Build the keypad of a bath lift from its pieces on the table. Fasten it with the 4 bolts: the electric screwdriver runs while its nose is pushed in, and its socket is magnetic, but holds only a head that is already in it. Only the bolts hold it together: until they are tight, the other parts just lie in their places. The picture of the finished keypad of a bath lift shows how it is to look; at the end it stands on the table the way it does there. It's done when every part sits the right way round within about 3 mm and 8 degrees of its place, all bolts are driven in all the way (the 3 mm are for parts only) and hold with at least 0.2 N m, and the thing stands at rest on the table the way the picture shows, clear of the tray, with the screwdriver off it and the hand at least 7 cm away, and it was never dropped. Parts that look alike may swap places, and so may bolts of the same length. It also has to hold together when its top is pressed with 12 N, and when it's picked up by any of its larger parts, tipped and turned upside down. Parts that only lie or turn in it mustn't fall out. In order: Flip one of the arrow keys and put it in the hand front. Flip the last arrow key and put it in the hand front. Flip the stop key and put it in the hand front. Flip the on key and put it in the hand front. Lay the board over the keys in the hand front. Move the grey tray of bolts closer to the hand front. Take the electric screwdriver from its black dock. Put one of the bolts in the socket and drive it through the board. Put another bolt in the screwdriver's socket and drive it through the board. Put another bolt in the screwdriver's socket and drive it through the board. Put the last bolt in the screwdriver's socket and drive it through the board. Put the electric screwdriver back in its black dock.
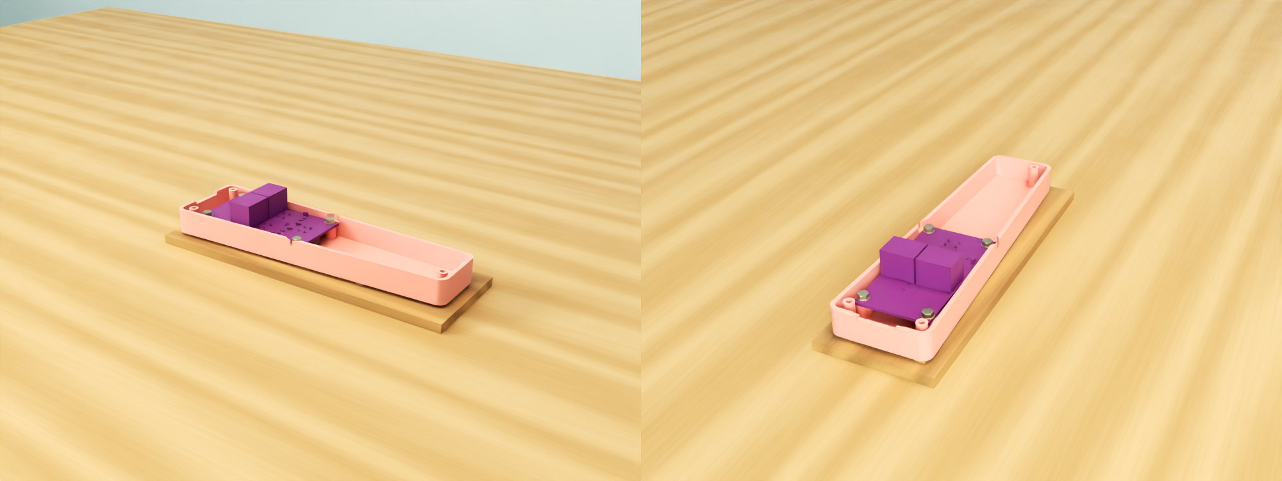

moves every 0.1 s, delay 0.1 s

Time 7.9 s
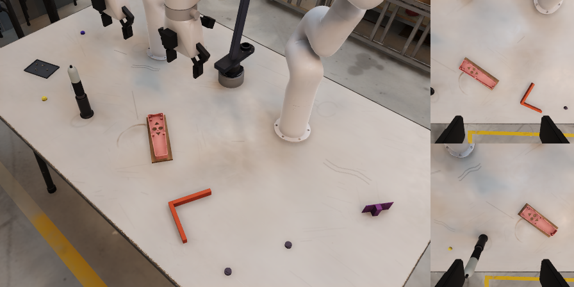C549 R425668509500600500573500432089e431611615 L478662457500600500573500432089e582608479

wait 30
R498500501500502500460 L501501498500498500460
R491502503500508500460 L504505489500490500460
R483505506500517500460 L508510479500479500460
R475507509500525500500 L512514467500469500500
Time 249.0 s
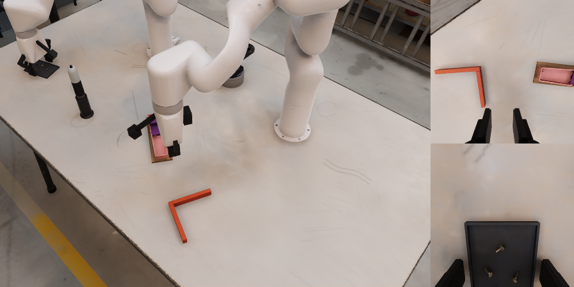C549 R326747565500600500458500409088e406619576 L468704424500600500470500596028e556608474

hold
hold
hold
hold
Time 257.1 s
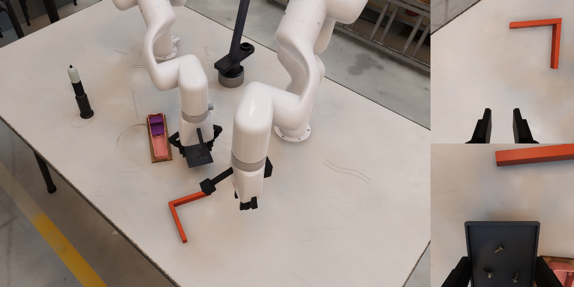C549 R485736443499600501404500473078e446636534 L514704381500600500470500596028e563607470

R507525489499501499500
R503519495
R502508497
hold
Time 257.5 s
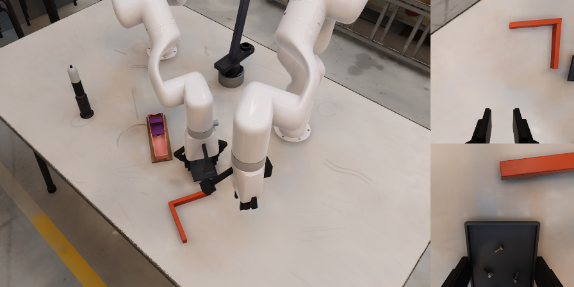C549 R487745441500600500403500474078e447641530 L515704381500600500470500596028e563607470

hold
hold
hold
hold
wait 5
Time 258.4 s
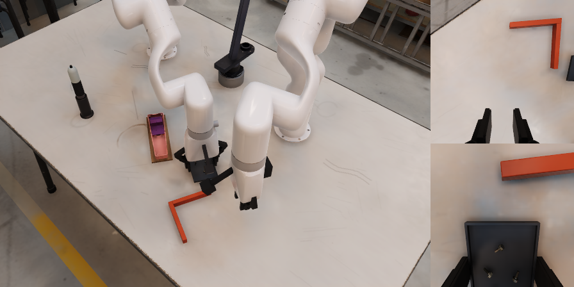C549 R487745441500600500403500474078e447642530 L515704381500600500470500596028e563607470

R500498499
R499500499
R499502499
R499501500
R500500500
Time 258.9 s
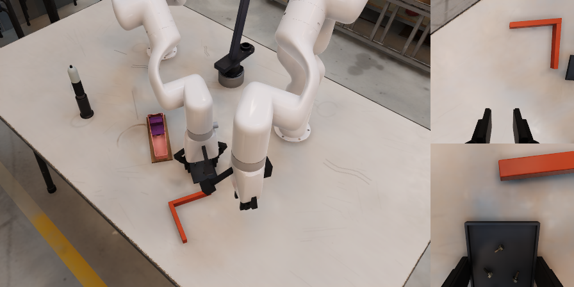C549 R487747440500600500403500474078e447642529 L515704381500600500470500596028e563607470

hold
hold
hold
R500500500
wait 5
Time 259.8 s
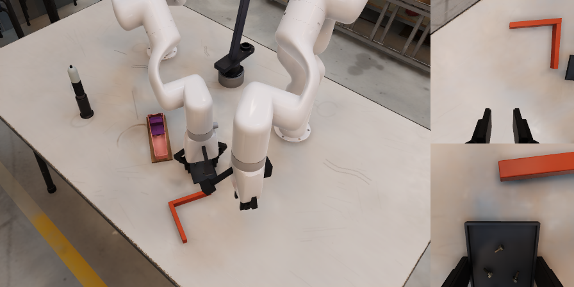C549 R487747440500600500403500474078e447643529 L515704381500600500470500596028e563607470

hold
hold
hold
hold
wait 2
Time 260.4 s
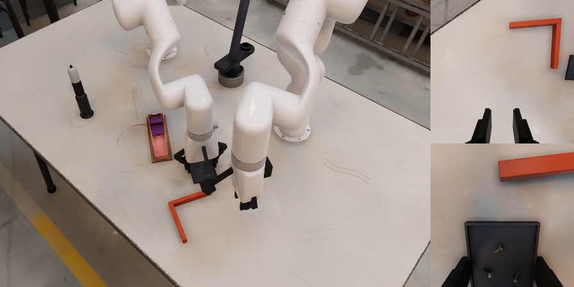C549 R487747440500600500403500474078e447643529 L515704381500600500470500596028e563607470

hold
hold
hold
hold
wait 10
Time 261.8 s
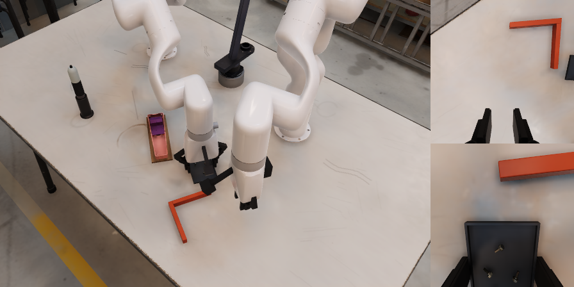C549 R487747440500600500403500474078e447642529 L515704381500600500470500596028e563607470

R500502500500500500514
hold
hold
hold
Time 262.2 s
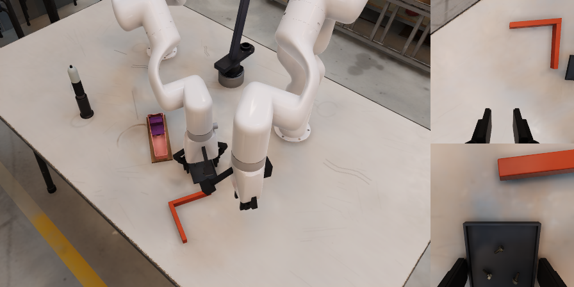C549 R487747440500600500403500474089e447643529 L515704381500600500470500596028e563607470

R500497500
R500486501
R499473501500501500460
R494460503500503500460
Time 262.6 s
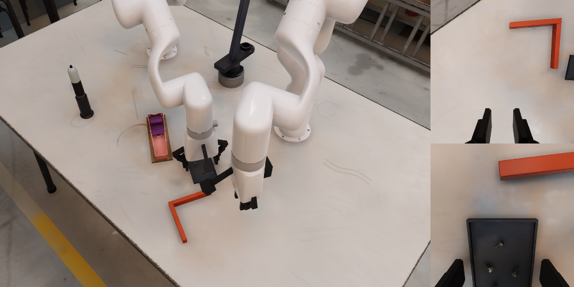C549 R487741440500600500403500474089e447640531 L515704381500600500470500596028e563607470

R486457508501505500460 L499500502501499500481
R477457512500509500462 L496500510500497500500
R473462516500511500500 L493499519500494500500
R470467519501512500500 L490498529500492500500
